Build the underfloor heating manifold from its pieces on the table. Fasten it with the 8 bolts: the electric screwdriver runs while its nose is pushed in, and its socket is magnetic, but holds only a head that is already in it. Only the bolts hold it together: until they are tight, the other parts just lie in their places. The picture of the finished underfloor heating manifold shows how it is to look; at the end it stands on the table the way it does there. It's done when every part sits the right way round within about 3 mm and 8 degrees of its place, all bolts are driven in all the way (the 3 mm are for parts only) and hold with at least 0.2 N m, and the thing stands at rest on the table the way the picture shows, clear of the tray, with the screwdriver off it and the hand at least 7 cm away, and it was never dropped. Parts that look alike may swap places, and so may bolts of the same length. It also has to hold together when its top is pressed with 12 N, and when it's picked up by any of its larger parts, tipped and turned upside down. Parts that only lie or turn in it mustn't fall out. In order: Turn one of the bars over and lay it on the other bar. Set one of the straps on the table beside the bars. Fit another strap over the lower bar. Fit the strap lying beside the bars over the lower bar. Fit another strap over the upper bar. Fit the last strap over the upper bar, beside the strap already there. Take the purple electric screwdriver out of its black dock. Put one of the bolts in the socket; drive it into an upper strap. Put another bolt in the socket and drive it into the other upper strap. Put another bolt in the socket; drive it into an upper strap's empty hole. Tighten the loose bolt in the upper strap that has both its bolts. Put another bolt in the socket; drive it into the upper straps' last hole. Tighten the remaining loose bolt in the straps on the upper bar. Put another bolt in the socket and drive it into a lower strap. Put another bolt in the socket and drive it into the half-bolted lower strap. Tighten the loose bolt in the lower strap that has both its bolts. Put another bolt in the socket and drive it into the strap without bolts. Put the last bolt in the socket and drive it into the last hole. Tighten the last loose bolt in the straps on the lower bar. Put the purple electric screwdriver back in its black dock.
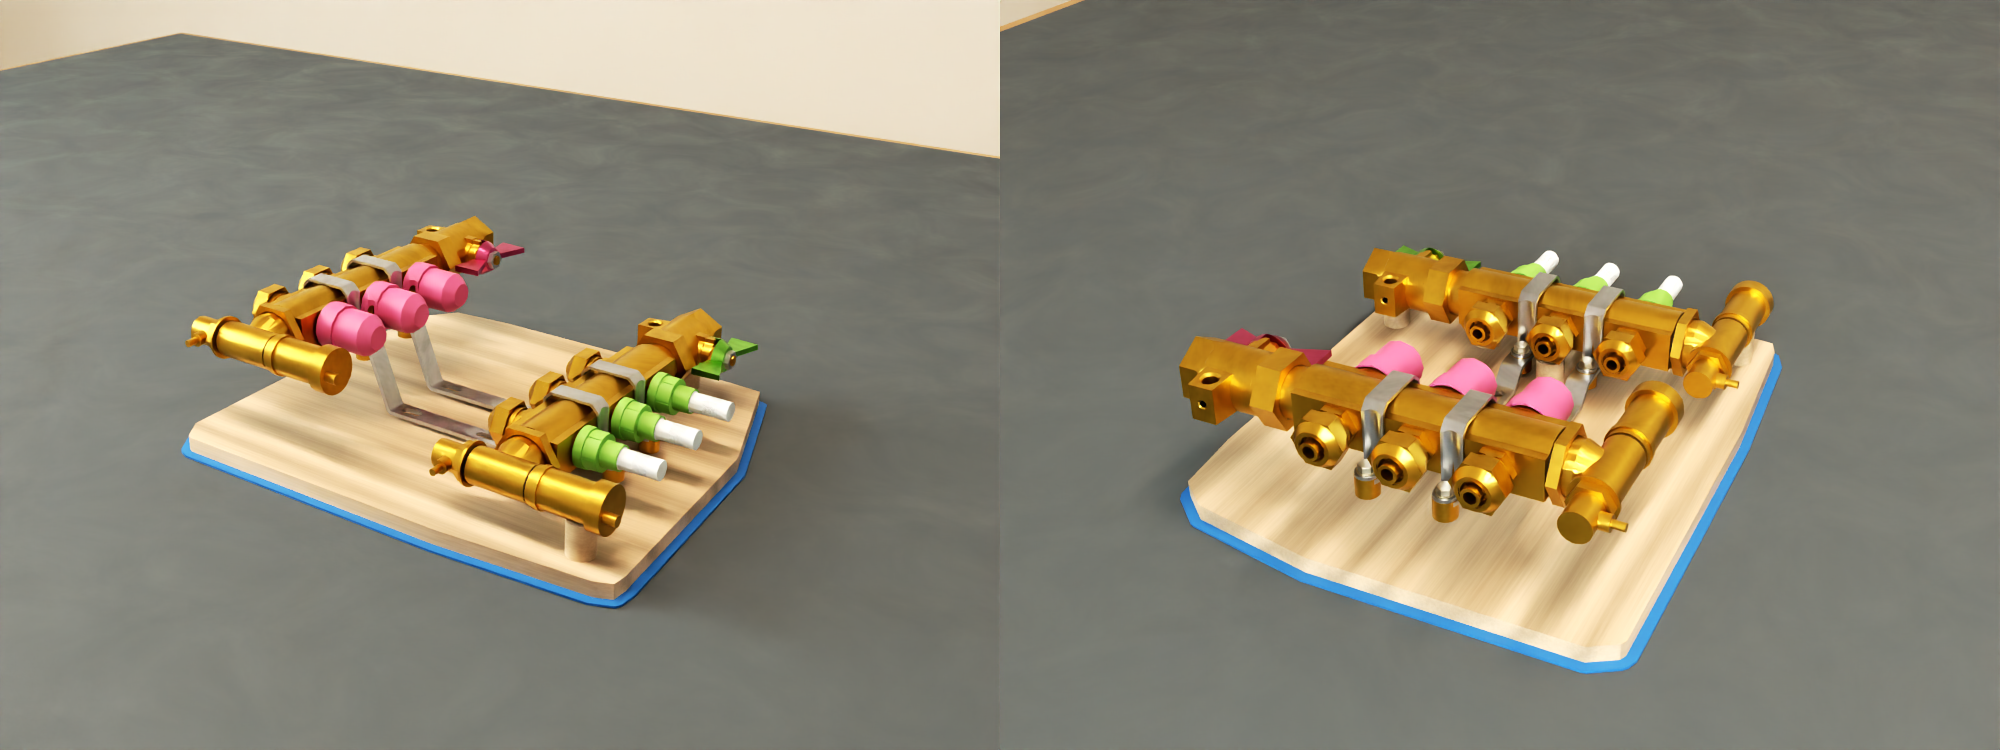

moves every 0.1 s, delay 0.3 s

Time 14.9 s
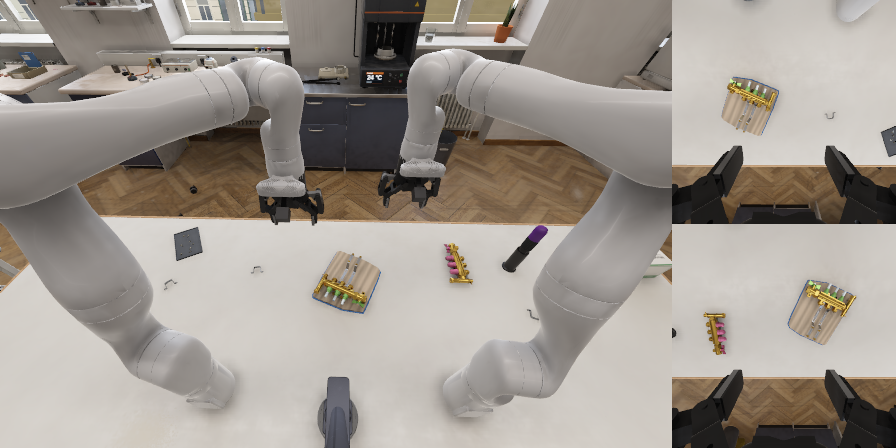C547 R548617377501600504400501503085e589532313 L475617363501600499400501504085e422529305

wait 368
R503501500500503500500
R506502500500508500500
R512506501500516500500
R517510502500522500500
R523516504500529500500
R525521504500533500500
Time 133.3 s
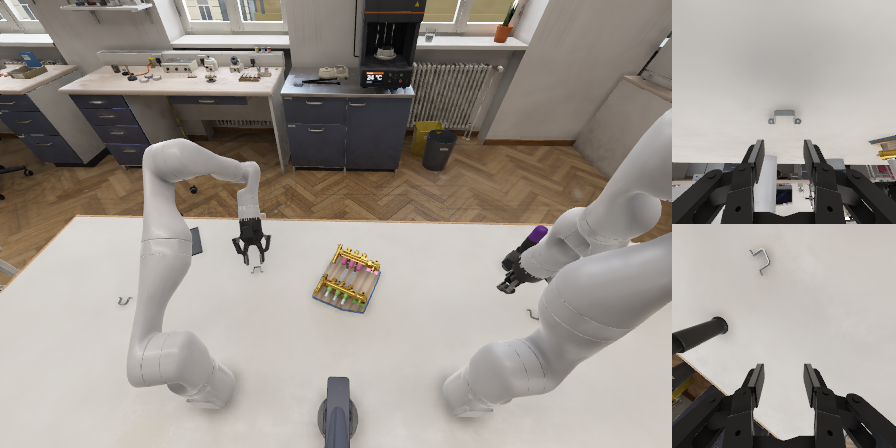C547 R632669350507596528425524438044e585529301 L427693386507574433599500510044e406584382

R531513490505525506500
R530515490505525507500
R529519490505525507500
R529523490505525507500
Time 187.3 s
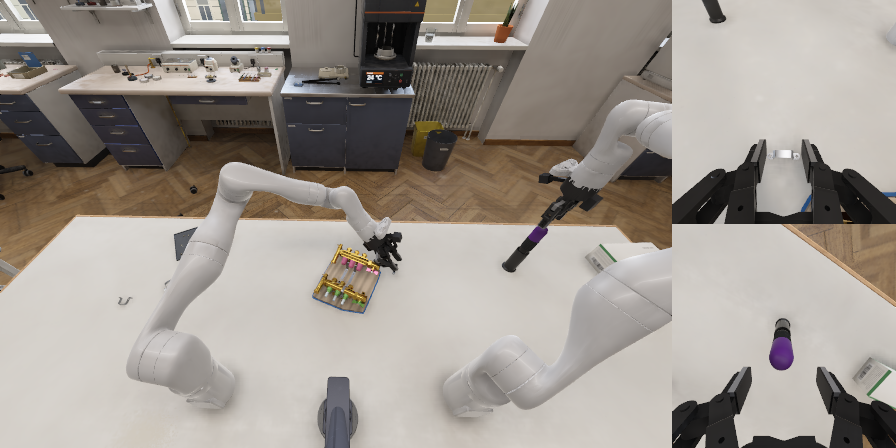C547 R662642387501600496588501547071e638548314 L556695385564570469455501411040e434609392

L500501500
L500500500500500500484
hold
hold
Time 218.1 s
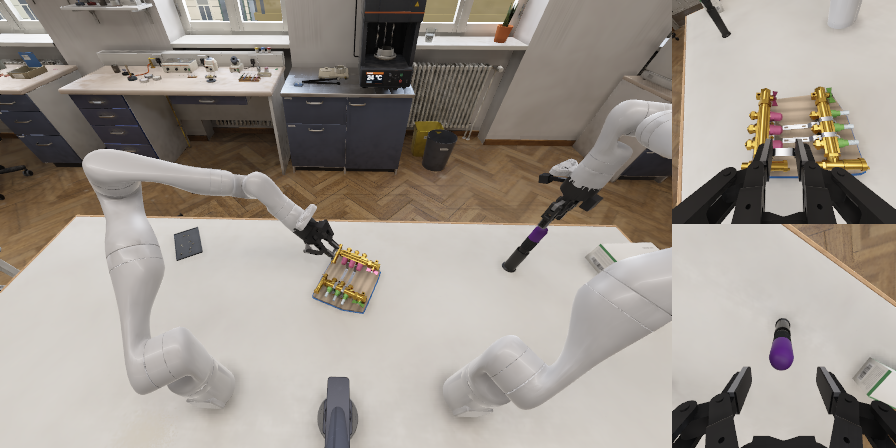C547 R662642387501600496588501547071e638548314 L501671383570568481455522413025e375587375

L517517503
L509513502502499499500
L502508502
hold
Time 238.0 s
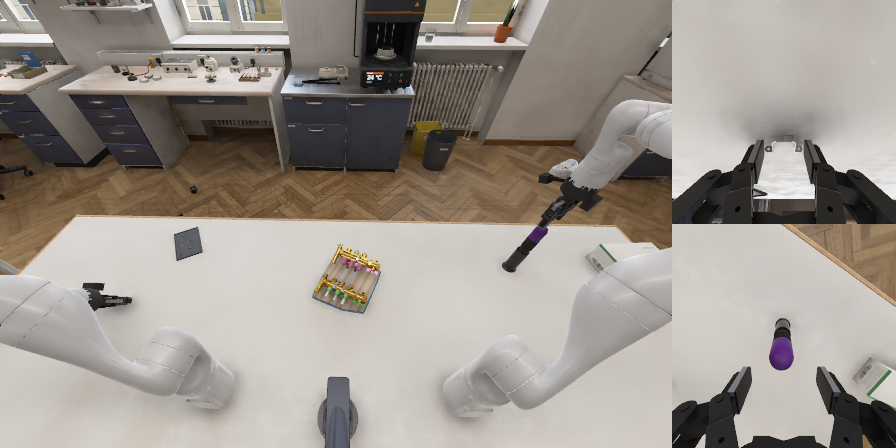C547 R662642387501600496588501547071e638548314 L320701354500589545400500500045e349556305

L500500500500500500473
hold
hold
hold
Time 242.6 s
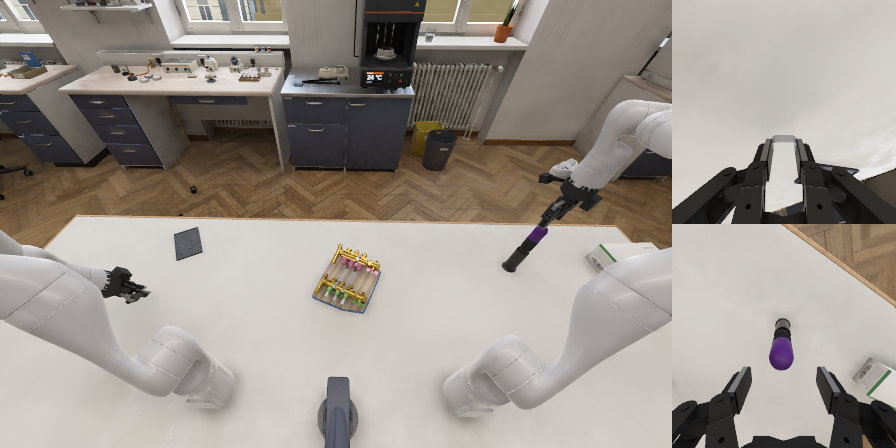C547 R662642387501600496588501547071e638548314 L343691358514594532428488568025e363547313

L536498508502536502500
L538498509503535501500
L539498509504535500500
L538499508505535498500
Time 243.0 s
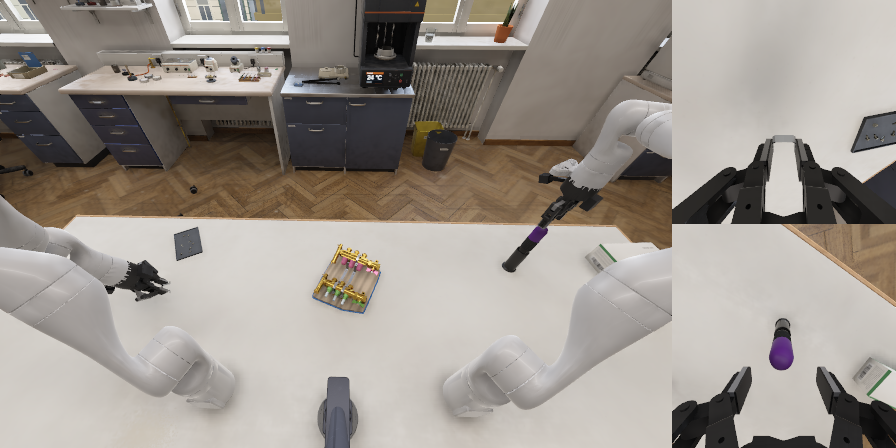C547 R662642387501600496588501547071e638548314 L359691361524594522474484595025e366546316

L537499508506535497500
L537499508507534497500
L537499508507534496500
L537500508508534495500
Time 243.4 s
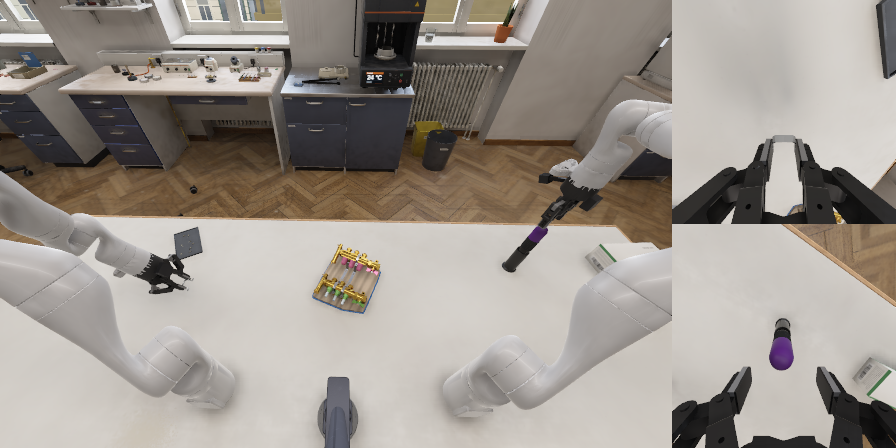C547 R662642387501600496588501547071e638548314 L376690364534593513525478594025e367547320

L537500508510534494500
L538500507511533493500
L537500508512533492500e483517511
L537500509512533491500
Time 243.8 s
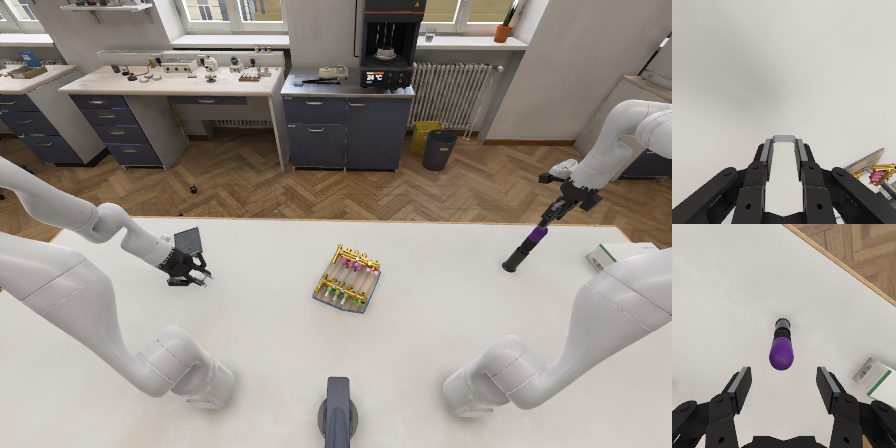C547 R662642387501600496588501547071e638548314 L391690367544590503566465567025e364550325

L536500508513532491500
L537501508514531490500
L536501508514530489500
L537502509515529488500
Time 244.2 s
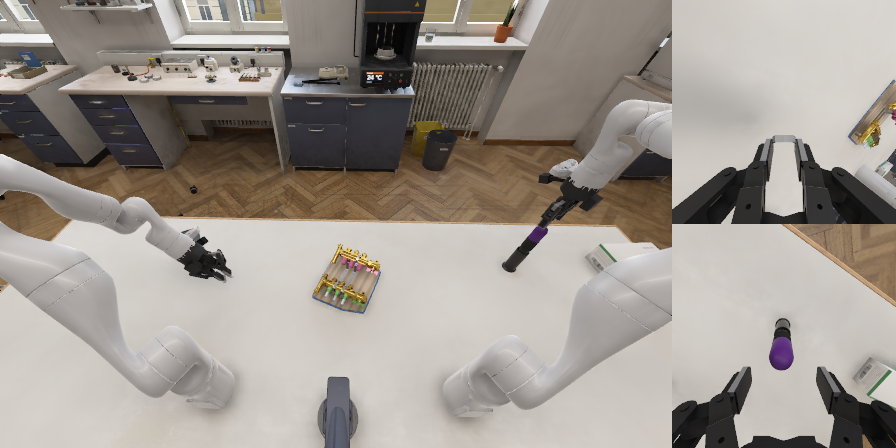C547 R662642387501600496588501547071e638548314 L407690371554584494583448520025e358557330

L538502509516529487500
L538503508516528487500e483538523
L537502509517528486500
L536502508518527485500
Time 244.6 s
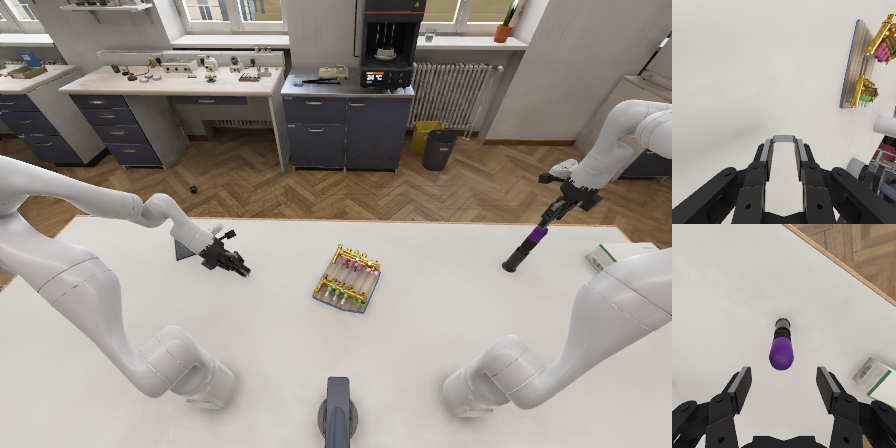C547 R662642387501600496588501547071e638548314 L423690374562577485572437471025e352568339

L535503507519526484500
L536503507519524483500
L537503508519524483500
L538503509520523483500
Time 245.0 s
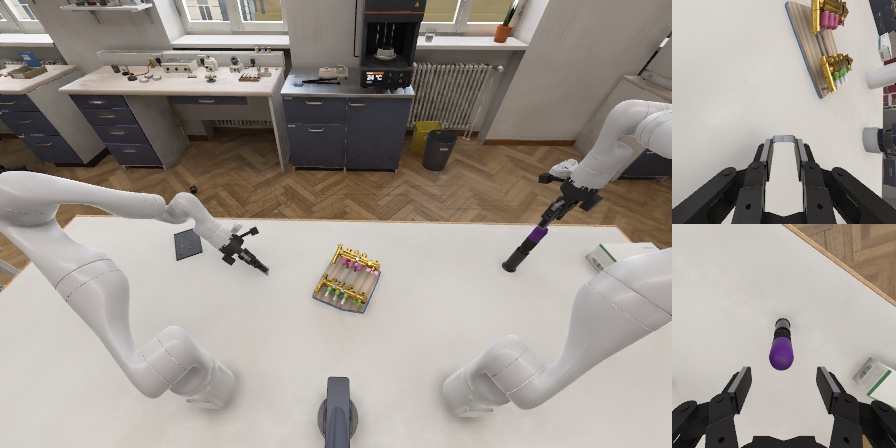C547 R662642387501600496588501547071e638548314 L439691378570568477537438431025e346585349

L538504509521522482500
L537506509521521481500
L535508508520520481500
L531510507518516483500
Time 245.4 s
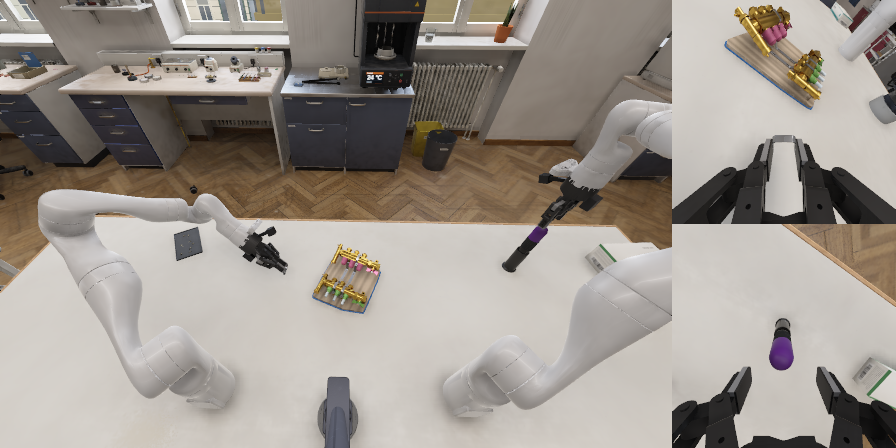C547 R662642387501600496588501547071e638548314 L455693381576557469494458409025e344605359

L525512505515512486500
L517512503510508491500
L509511502506504495500
L504506501
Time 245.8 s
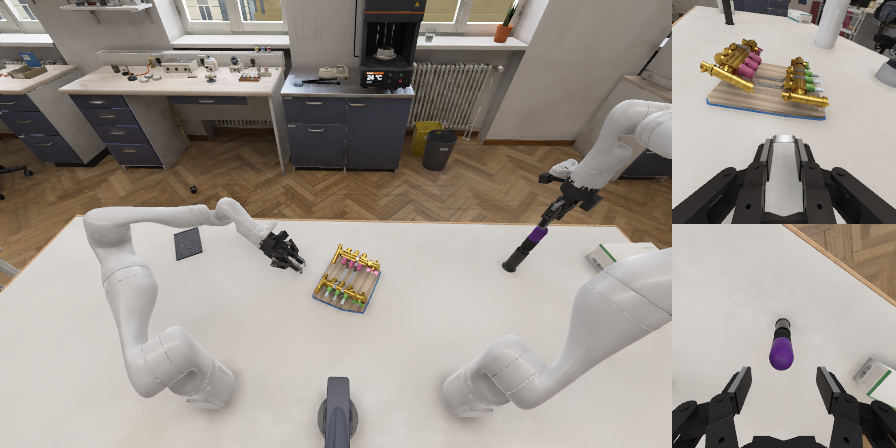C547 R662642387501600496588501547071e638548314 L469696385580546462461491408025e348628368

L501503500501501500514
L500501500500501500511
L500501500500500500500
hold
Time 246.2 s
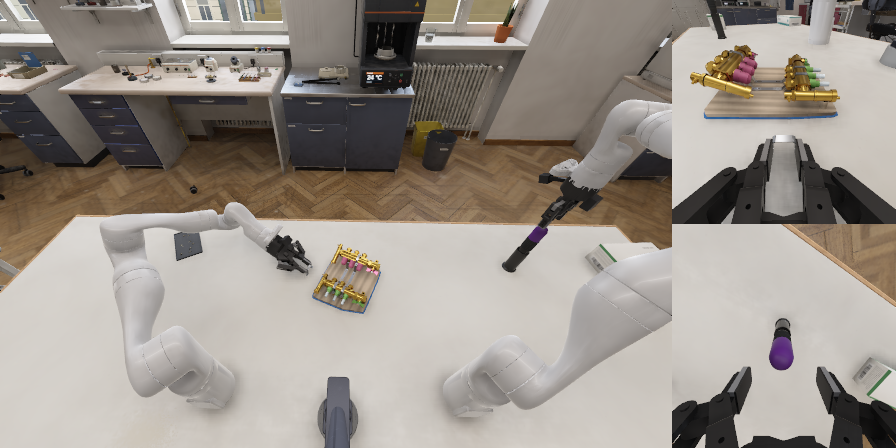C547 R662642387501600496588501547071e638548314 L473700385581543460456501410025e351637371

L500500499500500501500
L500499499501500503500
L501498499503500505500
L503496499505500509500
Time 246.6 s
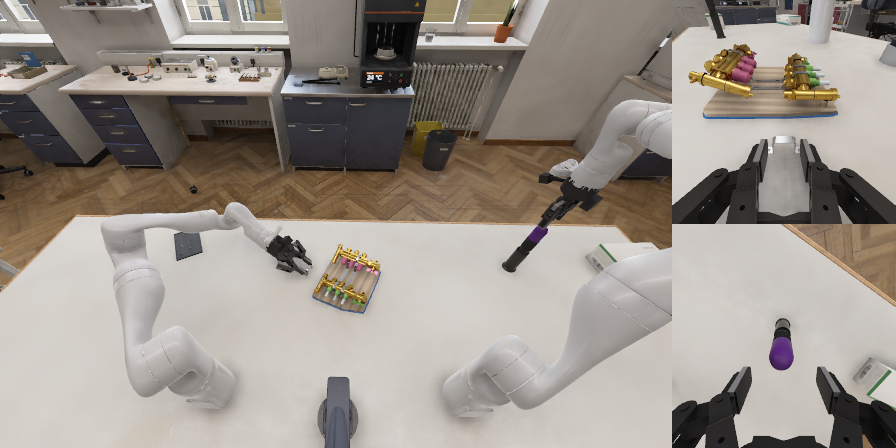C547 R662642387501600496588501547071e638548314 L473701385581543460455501411037e351638371

L504494498506500513500
L505493498507500514500
L503494499507499514500
L503495498505499510500
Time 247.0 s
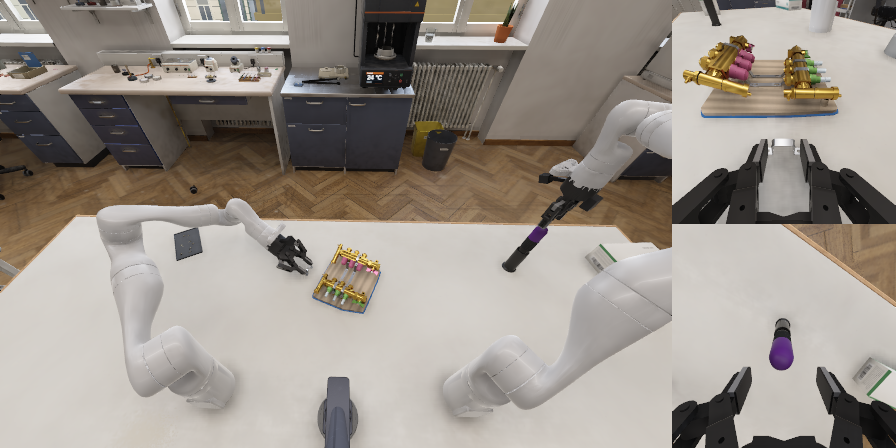C547 R662642387501600496588501547071e638548314 L474699385576553462455501411037e353630372

L501497499504500506487
L499499499502500503500
hold
hold
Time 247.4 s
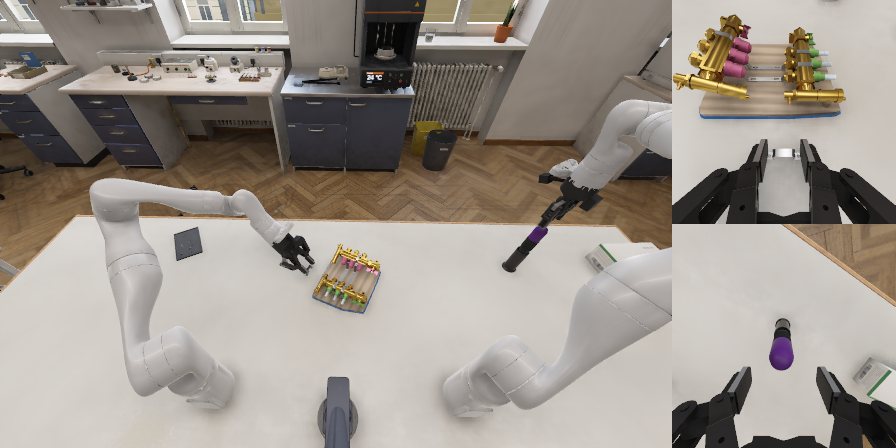C547 R662642387501600496588501547071e638548314 L475697384566568468455501410037e361609375

L500500501500500500496
hold
hold
hold
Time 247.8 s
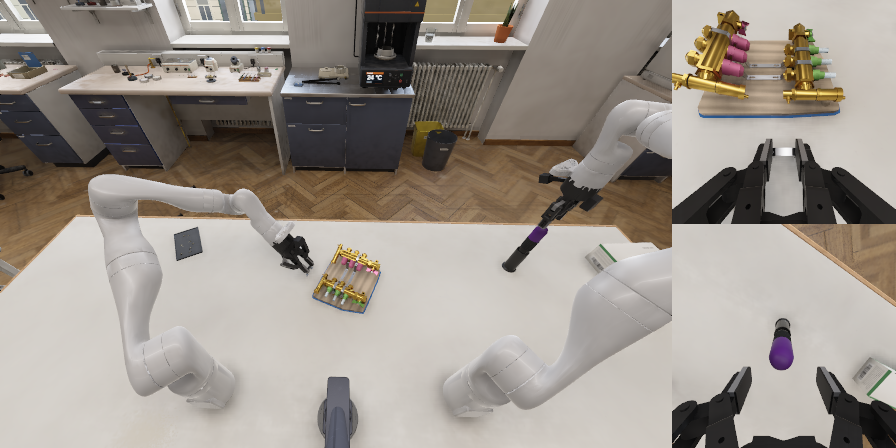C547 R662642387501600496588501547071e638548314 L475697384564570469455502411026e362606375

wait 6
L500498500
L500495500
L501487500
L503478500
L508469501502500499500
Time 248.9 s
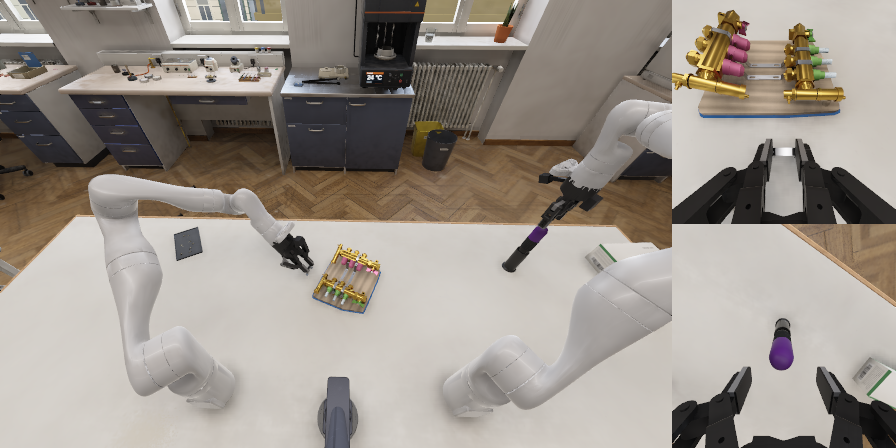C547 R662642387501600496588501547071e638548314 L475697384564570469455501411025e362606375

L513463502504500498500
L521462502505500497500
L530465502507500496500
L539473501510501495500
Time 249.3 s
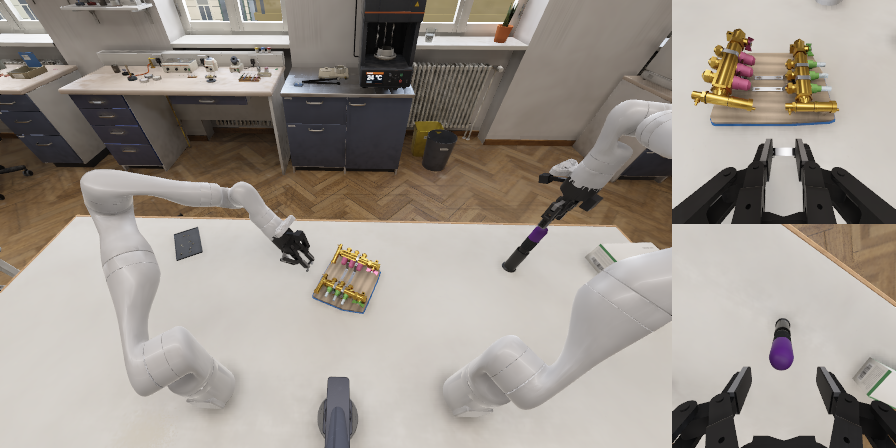C547 R662642387501600496588501547071e638548314 L477688384565570470455503411025e363600373

L544482502511500494500
L546495503511499493500
L544506504511499494500
L536515505510499495500
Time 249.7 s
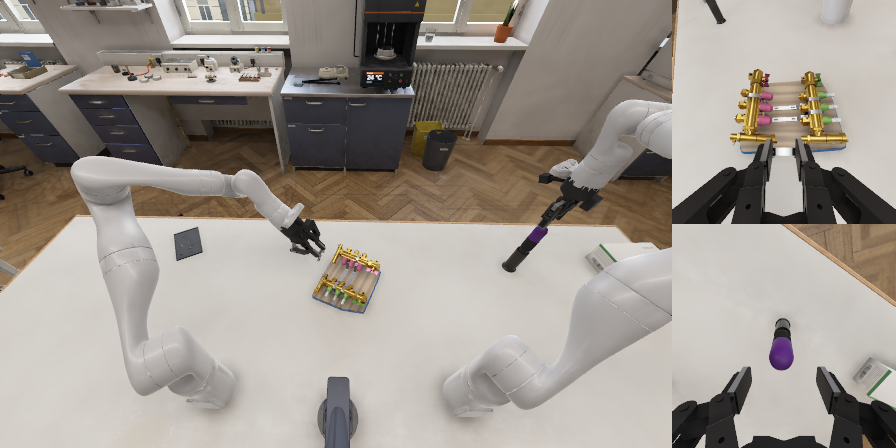C547 R662642387501600496588501547071e638548314 L489674385568570477455515412025e368590372

L527520505508499496500
L515519504
L507514502502500499500
Re503501498 L502508503
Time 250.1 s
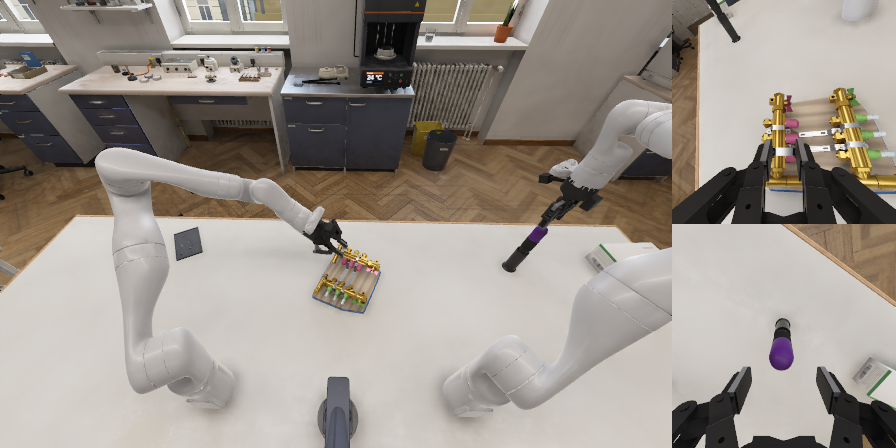C547 R662642387501600496588501547071e638548314 L508674386574567488457531415025e379589377

hold
hold
hold
hold
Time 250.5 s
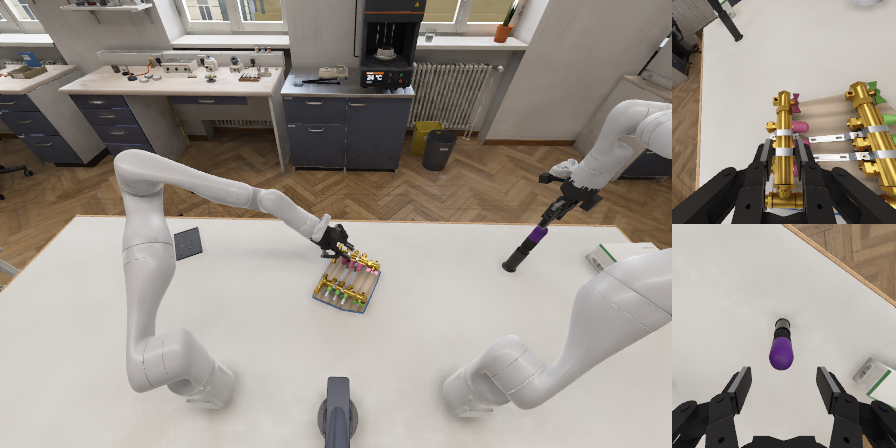C547 R662642387501600496588501547071e638548314 L512680387575565490458536416025e383593381

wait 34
L500501501
L500503502
L501505502
L501506502
L501507502
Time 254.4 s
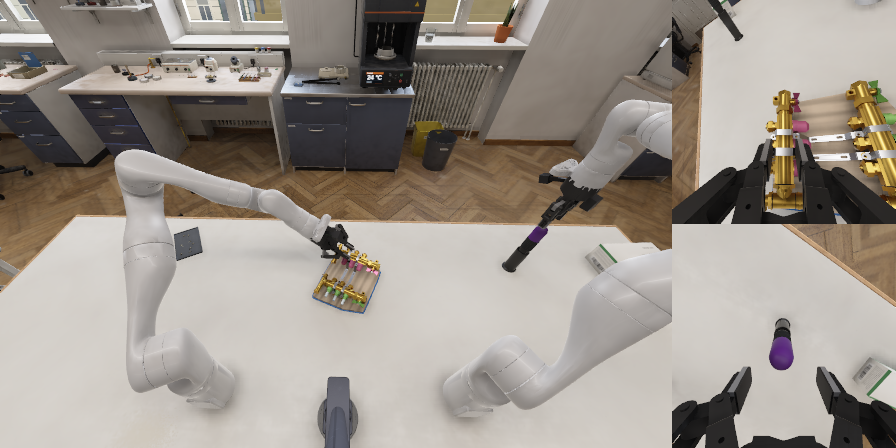C547 R662642387501600496588501547071e639548314 L512681388575565491458536416025e383593381

L501508502
L501508502
L501505502
L500503502
